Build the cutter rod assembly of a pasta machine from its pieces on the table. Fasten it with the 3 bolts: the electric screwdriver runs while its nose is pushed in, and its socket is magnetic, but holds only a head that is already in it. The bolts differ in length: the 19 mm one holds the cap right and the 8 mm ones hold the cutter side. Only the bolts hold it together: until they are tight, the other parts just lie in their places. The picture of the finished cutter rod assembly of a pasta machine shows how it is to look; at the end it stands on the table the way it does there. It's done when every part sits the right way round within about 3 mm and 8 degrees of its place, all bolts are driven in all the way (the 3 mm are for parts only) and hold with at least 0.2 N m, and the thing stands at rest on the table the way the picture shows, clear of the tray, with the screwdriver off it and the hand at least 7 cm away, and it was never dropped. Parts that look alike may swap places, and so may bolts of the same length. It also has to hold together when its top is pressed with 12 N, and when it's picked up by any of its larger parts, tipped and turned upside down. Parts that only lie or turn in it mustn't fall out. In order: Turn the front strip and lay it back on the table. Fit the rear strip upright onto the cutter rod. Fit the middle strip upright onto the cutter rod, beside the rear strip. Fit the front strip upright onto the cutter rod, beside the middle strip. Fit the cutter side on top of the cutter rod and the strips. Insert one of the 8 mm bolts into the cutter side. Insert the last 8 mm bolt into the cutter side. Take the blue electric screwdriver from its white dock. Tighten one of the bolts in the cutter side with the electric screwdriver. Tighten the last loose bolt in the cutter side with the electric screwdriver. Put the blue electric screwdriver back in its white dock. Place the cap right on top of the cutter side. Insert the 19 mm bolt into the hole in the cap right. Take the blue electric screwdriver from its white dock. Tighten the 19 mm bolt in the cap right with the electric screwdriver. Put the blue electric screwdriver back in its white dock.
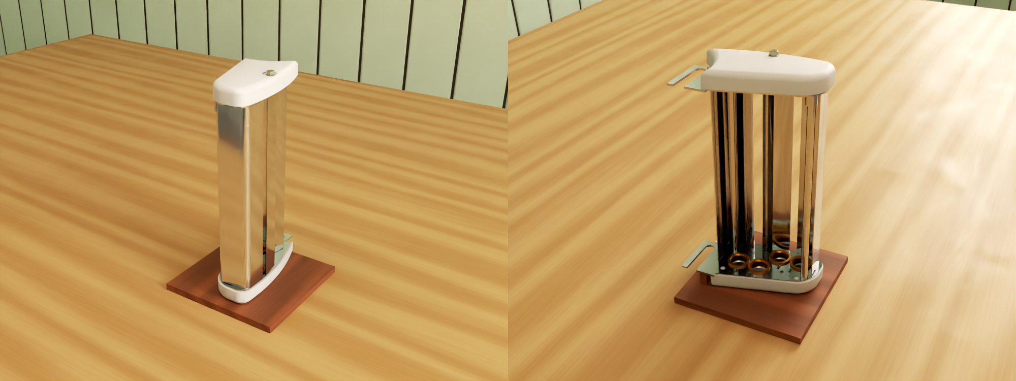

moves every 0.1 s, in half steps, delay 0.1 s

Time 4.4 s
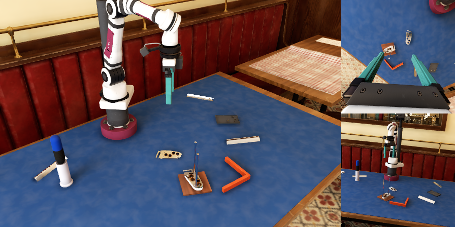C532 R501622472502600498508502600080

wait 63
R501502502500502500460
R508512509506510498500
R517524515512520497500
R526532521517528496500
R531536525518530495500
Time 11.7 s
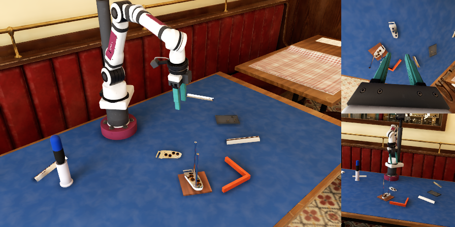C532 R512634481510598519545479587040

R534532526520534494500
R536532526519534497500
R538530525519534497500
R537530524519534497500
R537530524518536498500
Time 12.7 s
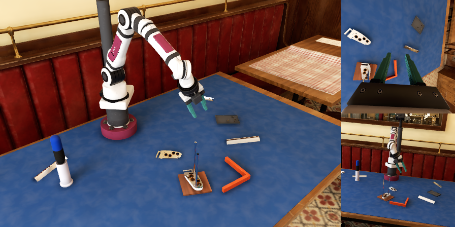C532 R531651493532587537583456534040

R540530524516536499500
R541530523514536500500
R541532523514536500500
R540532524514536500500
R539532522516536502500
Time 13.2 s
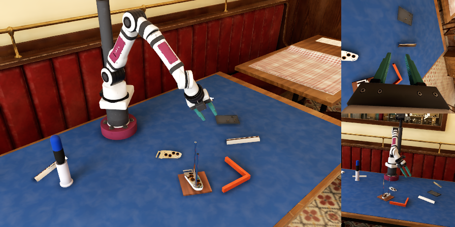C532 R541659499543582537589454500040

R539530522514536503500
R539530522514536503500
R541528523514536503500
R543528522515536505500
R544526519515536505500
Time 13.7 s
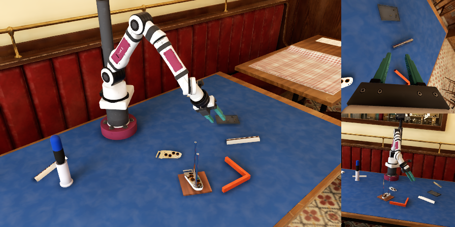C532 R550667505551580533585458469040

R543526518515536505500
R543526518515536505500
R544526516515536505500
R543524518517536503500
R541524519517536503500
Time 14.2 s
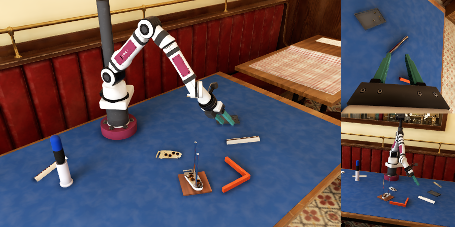C532 R562675510557578526571471435040

R541522519516536502500
R541520516516536502500
R540520514517534503500
R542520513517534503500
R541522516517536503500
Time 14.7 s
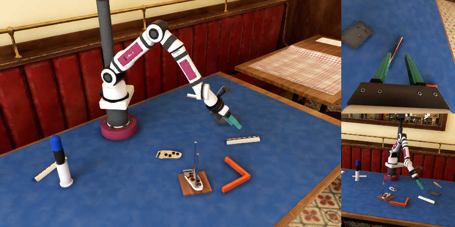C532 R572681515561577520547485413040

R541522516518536502500
R540522517517534501500
R537524516516532502500
R527528511510522501500
R512530504
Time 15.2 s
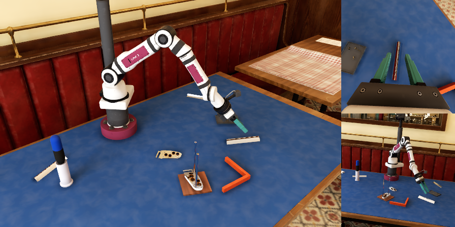C532 R581687519564576512519500402040

R504520499
hold
hold
hold
hold
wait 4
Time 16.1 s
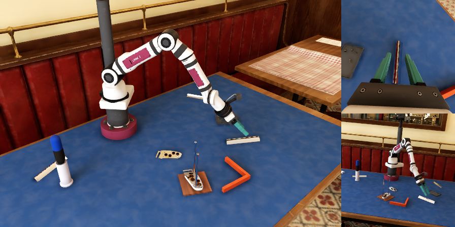C532 R582691519564576512518500402040

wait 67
R498500501500496500500
R501500504494486499500
R500500507488476496500
R500500507483470497500
R498498508483466497500
R498498508483464497500
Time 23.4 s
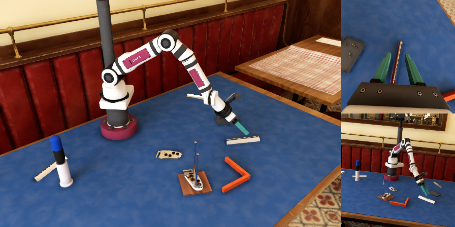C532 R582691520563576515532492406040

R496500508482464495500
R496502508482466495500
R497502507483464497500
R497502507485464495500
R494504506485464495500
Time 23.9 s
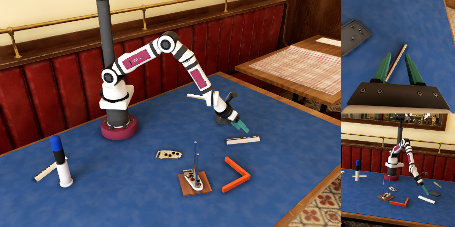C532 R582691522560577523559477423040

R493502504485464495500
R494502502485464495500
R496502501485464495500
R495504503485464495500
R494504502485464495500
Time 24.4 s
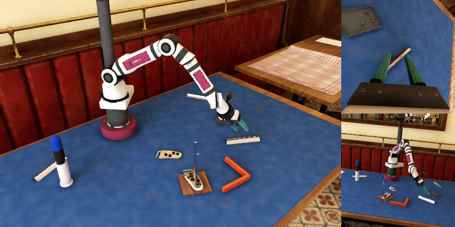C532 R581691522554578531579465449040

R494502499486464497500
R494500499486464497500
R494502499486464497500
R495502496486464497500
R497500495486462497500
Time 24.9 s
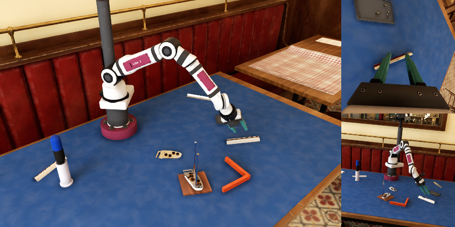C532 R579692522546581537589458482040

R495500496488462496500
R496502498488464496500
R496500498486464497500
R496500498486462497500
R495500496486462497500
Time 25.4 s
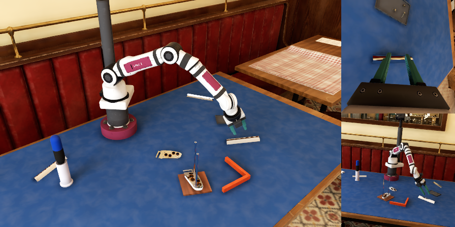C532 R579692521535584541588456517040

R497500495484464498500
R498500497484464498500
R497500499484464498500
R497502499484464498500
R499502498483464497500
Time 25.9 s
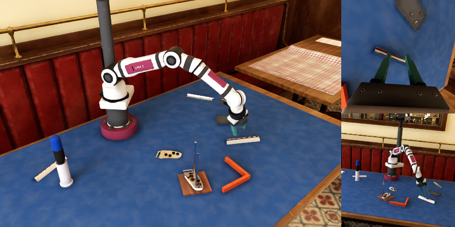C532 R578692520523589539576459551040

R499502498483464497500
R499502498484464498500
R498502497484466498500
R498502497484466498500
R499502498482464498500
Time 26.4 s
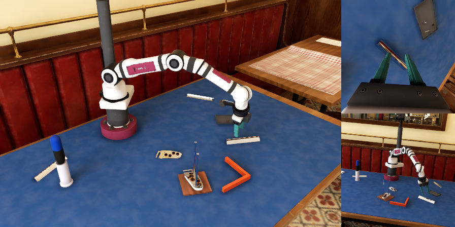C532 R578692520513594532554466577040

R501502497482464498500
R502502496483464499500
R501502494483466499500
R501502494480466499500
R504500495480464499500
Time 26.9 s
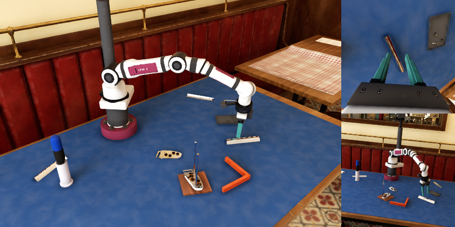C532 R578693519506598520526479594040

R505500497481464500500
R504500495483466499500
R505500497483466499500
R506502494483468499500
R505510497487478502500
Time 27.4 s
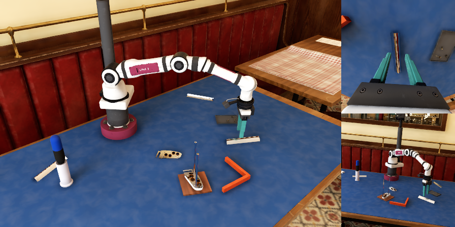C532 R579692518503600505495495600040

R503516498493486500500
R502512499
hold
hold
hold
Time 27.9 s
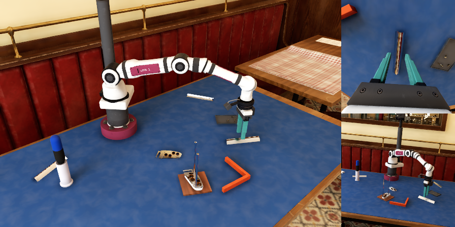C532 R580695518502600499483501599040

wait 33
R500514500
R501530502
R501532502
R500522500
R500516500
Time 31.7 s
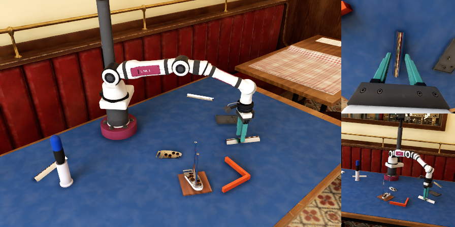C532 R580699518502600499483501599040

R500514500
R500510500498500501500
hold
hold
hold
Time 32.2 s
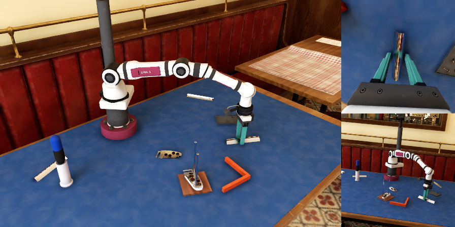C532 R580702518502600498483502599040

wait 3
R500502500
R500504500
R500504500
R500504500
hold
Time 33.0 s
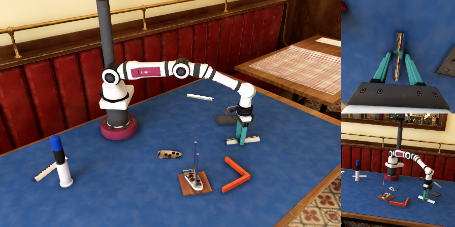C532 R580703518502600498483502599040

R500504500
hold
hold
hold
hold
hold
hold
R500504500500500500492
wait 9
R499504498
R493504497500486500500
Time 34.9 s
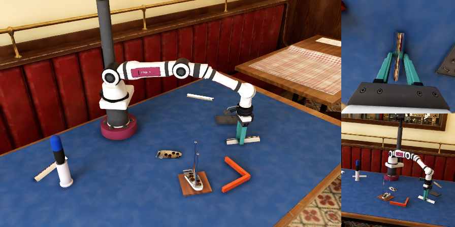C532 R580703518502600499483501599033

R486504497500472500500
R480504499498466501500
R480504499498464501500
R480504499500464500500
R480504499500464500500
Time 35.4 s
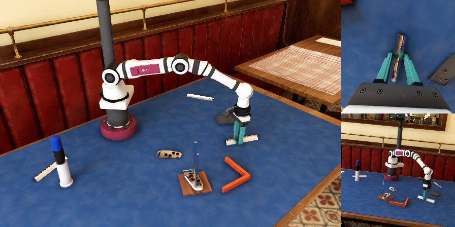C532 R577703518502600499462502593032

R480504499498464501500
R480504499500464500500
R480504499501464502500
R480504499501464502500
R482504498500462500500
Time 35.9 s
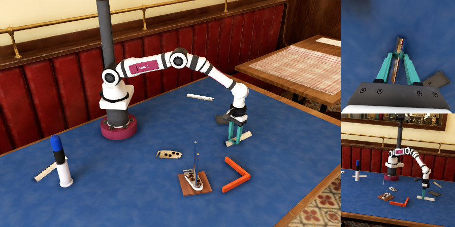C532 R573703519502600500435501576032

R482504498500462500500
R482504498498464501500
R482504498498464501500
R480504499498464501500
R480504499500464500500
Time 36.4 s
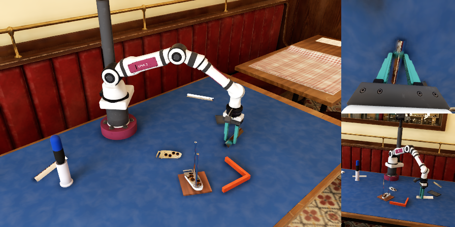C532 R568703519502600501414501551032

R480504499500464500500
R480504499500464500500
R482504498500464500500
R483504499502466499500
R487504499500476500500
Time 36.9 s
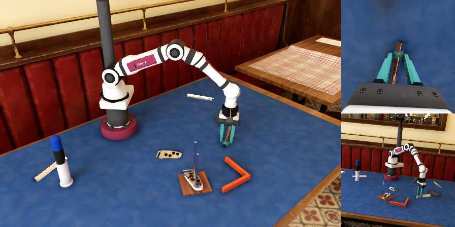C532 R563703519502600501402501522032

hold
hold
hold
hold
R500504500500500500508
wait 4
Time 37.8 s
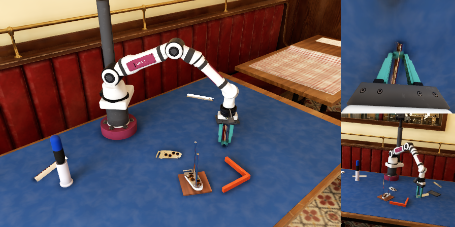C532 R561703519502600502401501511032

hold
hold
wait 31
R497498499
R498482501
R503466501496500501500
